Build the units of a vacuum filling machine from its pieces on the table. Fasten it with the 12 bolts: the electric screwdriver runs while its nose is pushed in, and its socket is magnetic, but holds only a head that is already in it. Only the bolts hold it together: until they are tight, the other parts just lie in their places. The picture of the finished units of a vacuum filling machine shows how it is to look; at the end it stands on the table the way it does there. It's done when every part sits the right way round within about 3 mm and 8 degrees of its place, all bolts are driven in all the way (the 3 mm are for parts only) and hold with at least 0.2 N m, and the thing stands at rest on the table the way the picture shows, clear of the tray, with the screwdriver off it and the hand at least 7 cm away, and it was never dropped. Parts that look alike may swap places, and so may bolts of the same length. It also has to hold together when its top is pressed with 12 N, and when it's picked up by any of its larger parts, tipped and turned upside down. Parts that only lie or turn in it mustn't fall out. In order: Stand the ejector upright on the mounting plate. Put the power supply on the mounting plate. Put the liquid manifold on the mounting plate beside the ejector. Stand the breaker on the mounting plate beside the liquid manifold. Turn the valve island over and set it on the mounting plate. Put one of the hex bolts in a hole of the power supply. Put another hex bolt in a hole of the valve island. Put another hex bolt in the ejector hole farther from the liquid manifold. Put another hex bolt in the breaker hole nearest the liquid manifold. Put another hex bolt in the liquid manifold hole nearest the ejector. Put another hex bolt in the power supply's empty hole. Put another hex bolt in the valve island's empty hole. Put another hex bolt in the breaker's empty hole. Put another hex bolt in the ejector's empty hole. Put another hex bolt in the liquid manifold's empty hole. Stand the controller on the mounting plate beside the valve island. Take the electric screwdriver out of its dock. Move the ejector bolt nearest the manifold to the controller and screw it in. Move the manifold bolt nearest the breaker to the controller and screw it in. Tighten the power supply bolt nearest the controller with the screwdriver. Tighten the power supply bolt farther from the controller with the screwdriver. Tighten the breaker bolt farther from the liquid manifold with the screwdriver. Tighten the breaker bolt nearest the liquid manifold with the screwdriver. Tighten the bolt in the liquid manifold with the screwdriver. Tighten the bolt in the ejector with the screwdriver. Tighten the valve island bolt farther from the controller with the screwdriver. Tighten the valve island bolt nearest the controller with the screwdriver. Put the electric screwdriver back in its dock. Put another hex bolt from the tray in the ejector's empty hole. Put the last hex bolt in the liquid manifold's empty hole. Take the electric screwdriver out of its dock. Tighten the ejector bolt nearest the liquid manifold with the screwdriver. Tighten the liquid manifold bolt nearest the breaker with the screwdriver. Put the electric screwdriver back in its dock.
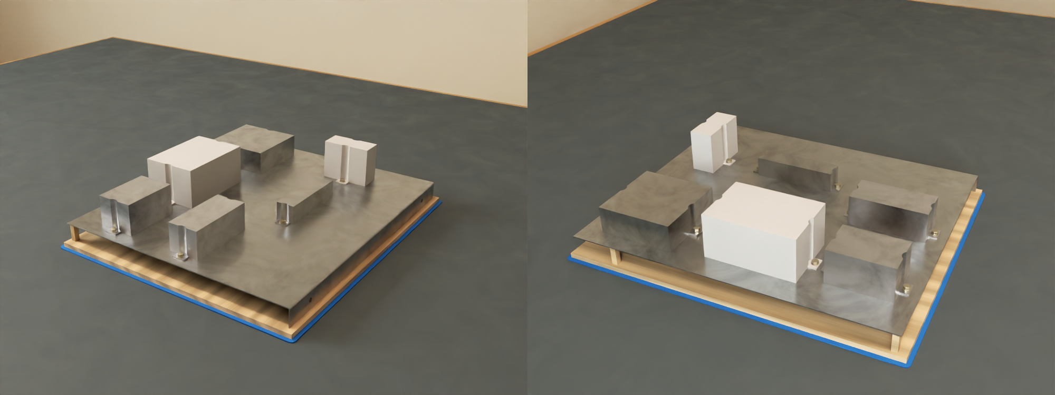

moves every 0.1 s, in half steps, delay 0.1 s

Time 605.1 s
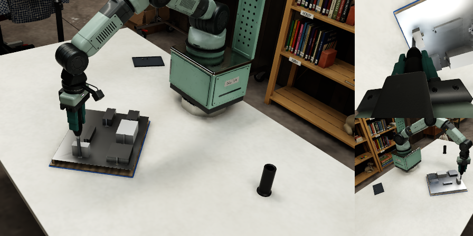C534 R434692512500600500525500597033e488592558

R498504498500464500500
R500504498498462502500
R502502498498464502500
R504502499498464502500
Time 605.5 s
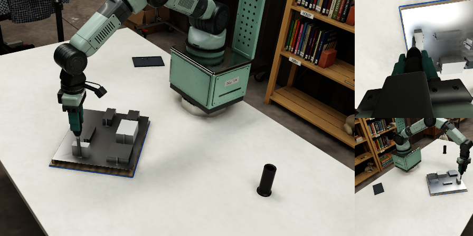C534 R434692512501600500498500600033e486592559

R504502499498462500500
R502502500498462500500
R500502502498464500500
R499500504500464500500
